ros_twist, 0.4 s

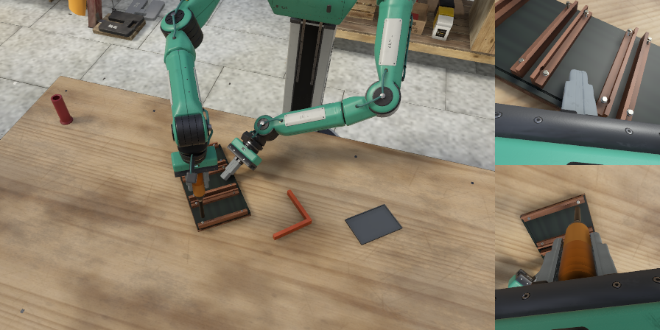R 796 -137 209, 1 0 -100, 51 -86 0, 33. L 615 -129 30, 73 -46 -51, -54 -84 0, 0. Base. Camera 1411 192 1122, -61 -19 -77, -30 95 0

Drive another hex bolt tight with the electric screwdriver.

right_twist: {linear: {x: 0.000, y: 0.000, z: 0.000}, angular: {x: 0.00, y: 0.00, z: 0.00}}
right_gripper: {position: 0.023}
left_twist: {linear: {x: 0.000, y: 0.000, z: 0.000}, angular: {x: 0.00, y: 0.00, z: 0.00}}
left_gripper: {position: 0.003}
cmd_vel: {linear: {x: 0.000, y: 0.000}, angular: {z: 0.000}}
